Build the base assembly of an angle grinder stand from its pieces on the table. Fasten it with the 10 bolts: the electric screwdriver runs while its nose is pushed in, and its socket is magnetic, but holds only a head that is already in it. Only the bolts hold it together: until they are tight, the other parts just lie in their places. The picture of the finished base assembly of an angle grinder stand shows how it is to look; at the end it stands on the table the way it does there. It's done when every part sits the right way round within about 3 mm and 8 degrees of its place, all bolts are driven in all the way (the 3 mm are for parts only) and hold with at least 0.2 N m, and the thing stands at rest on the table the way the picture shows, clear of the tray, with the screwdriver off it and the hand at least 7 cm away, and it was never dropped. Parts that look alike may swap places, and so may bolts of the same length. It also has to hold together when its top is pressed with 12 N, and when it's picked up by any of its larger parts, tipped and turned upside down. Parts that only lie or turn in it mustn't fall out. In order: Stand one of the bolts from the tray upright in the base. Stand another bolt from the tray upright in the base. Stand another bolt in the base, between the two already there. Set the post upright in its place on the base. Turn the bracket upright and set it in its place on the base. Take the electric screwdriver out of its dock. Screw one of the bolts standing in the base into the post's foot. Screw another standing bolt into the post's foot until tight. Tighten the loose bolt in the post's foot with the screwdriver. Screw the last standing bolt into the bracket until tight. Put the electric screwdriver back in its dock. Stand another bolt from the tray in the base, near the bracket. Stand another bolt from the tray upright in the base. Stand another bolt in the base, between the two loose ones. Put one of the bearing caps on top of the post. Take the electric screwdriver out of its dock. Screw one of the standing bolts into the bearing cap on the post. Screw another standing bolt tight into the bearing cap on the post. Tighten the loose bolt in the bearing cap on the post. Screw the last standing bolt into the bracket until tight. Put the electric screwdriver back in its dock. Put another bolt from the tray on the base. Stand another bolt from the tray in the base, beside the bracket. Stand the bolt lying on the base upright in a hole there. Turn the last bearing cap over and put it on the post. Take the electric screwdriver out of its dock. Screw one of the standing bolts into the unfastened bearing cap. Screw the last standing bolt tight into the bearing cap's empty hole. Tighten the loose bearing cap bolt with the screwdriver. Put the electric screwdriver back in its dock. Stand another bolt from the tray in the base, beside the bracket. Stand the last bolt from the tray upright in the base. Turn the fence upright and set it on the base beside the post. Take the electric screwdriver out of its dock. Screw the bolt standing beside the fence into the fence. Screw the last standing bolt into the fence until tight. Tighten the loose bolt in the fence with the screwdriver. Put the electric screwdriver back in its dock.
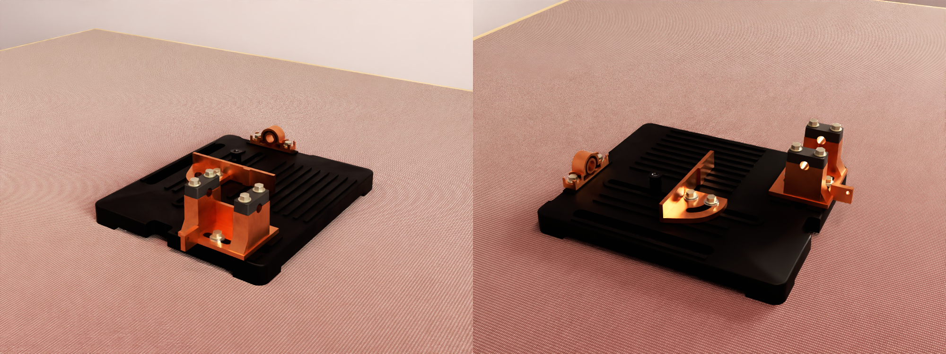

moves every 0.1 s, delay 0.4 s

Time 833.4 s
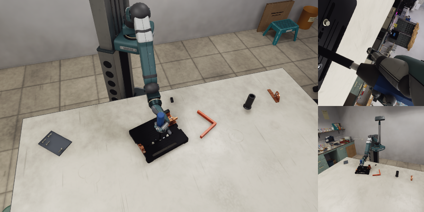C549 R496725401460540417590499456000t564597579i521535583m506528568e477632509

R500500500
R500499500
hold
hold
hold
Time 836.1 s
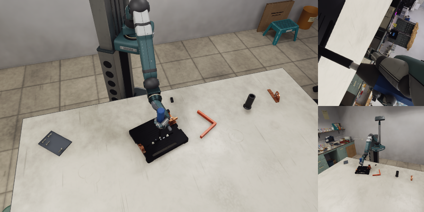C549 R496716401460540417590499456000t564597579i521535583m506528568e477626513

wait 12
R501498501
R501494501
R500488501
R500478501
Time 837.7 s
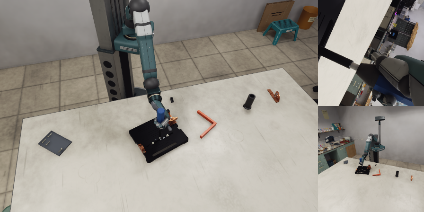C549 R496716401460539417590499456000t564597579i521535583m506528568e477626513

R500471502
R502472511
R504479521501499499500
R507488534501498499500
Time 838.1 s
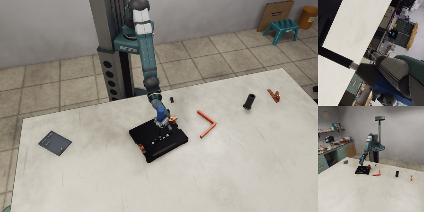C549 R496712401460539417590499456000t564597579i521535583m506528568e476624515

R508496544501497499500
R508499550501496500500
R507500551501496500500
R507501547501497499500
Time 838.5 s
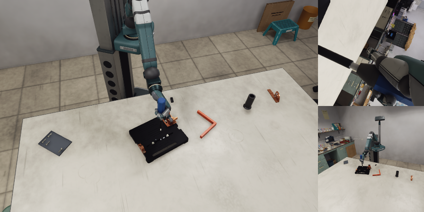C549 R498703409462540417591499458000t564597579i521535583m506528568e475615523

R507503540501497499500
R504505527
R502506514501499500500
R501504505
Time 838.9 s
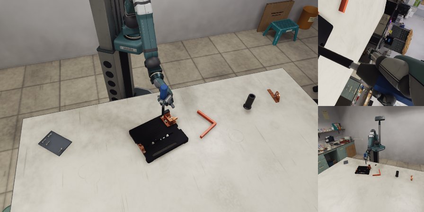C549 R501703429466540415593499462000t565596579i521534583m506528568e476607533

hold
R501500501
hold
hold
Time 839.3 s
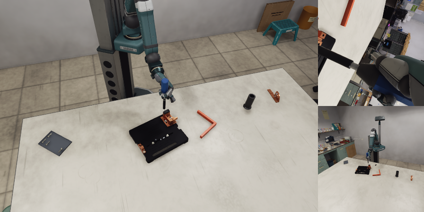C549 R502705436468541414593499465000t565596579i521534583m506528568e476606535

hold
R500499501
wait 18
R501500501
R502502501
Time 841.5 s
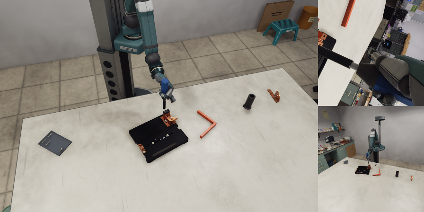C549 R502705436468541414593499465000t565596579i521534583m506528568e476606535

R502503501500500500500
R502503501
R501502501
R501502501
R501502501
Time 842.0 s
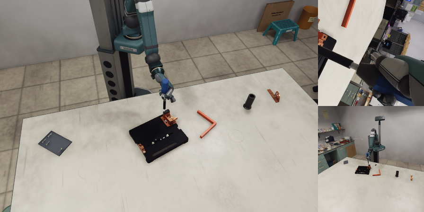C549 R503706436468540414594498465000t565596579i521534583m506528568e476607534

R501502501
hold
hold
hold
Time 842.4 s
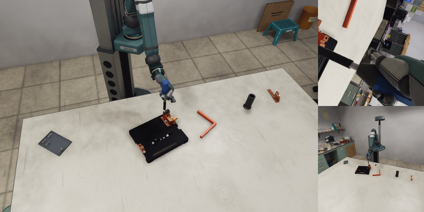C549 R503708437469540414594498465000t565596579i521534583m506528568e477607533

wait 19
R500501500
R500503501
R500505501
R501505501
R501504501
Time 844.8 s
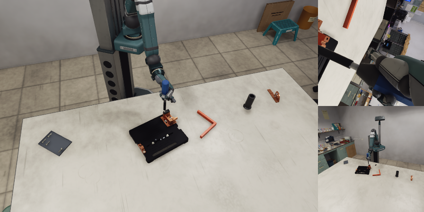C549 R503708437469540414594498465000t565596579i521534583m506528568e477608533

R501502501
R501501500
hold
R501500501
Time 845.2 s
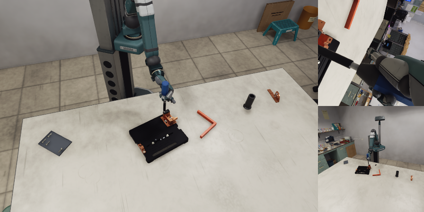C549 R503710437469540414594499465000t565596579i521534583m506528568e478609531

R500500502
hold
R501499500
R501500500501500500500
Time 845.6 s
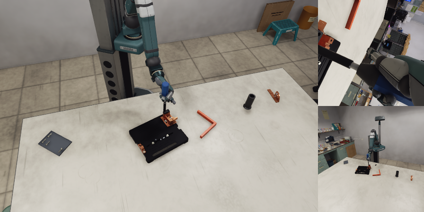C549 R503711437469540414594498465000t565596579i521534583m506528568e478609531

hold
hold
hold
hold
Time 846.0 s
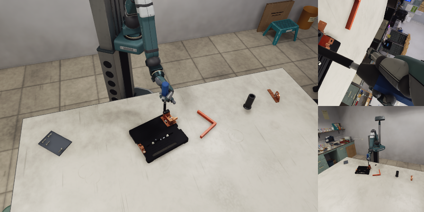C549 R503711437469541414594499465000t565596579i521534583m506528568e478609531

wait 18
R501500501
R500502500
R500503500
R500504500
R500504500500500500500
hold
R499503500
hold
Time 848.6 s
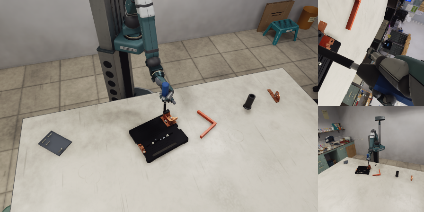C549 R503712437469541414594498465000t565596579i521534582m505528568e478609530

R499503500
hold
R499503500
hold
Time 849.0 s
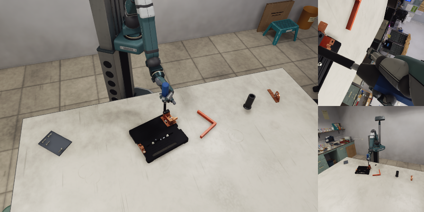C549 R503712437469541414594498465000t565596579i521534582m505528568e478610530

R499503500
hold
R499503500
hold
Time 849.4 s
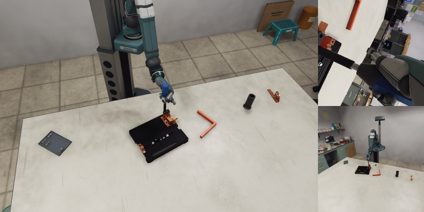C549 R503712437469541414594498465000t565596579i521534582m505528568e478610530

R500503500
R500501501
R500500501
R500500501
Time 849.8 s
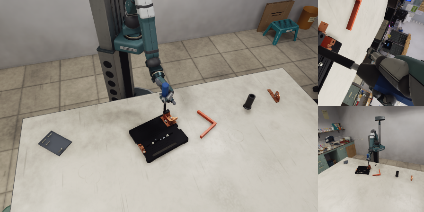C549 R503712437469541414594498465000t565596579i521534582m505528568e478610530

hold
hold
hold
hold
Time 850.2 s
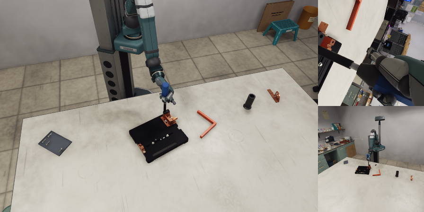C549 R503712437469541414594498465000t565596579i521534582m505528568e478610530

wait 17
R500499500
R500497500
R500493500
R500489501
R501484501
R501482500
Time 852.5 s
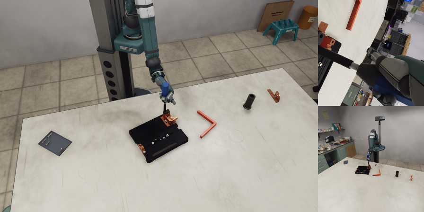C549 R503712437469541414594499465000t565596579i521534582m506528568e478610530

R501484500
R500487501
R500493501
hold
